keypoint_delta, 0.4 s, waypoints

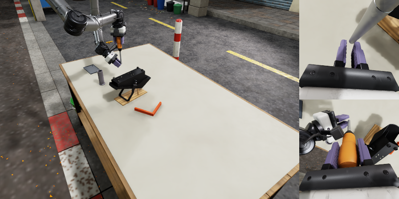R -215 485 1308, 0 100 0, 98 0 -18, 37. L -233 664 1314, 73 66 -17, -22 0 -98, 15. Base. Camera 788, 0 61 80, 100 0 0

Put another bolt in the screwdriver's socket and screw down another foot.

R501496500537500494464500507 L496500501497500487503500514
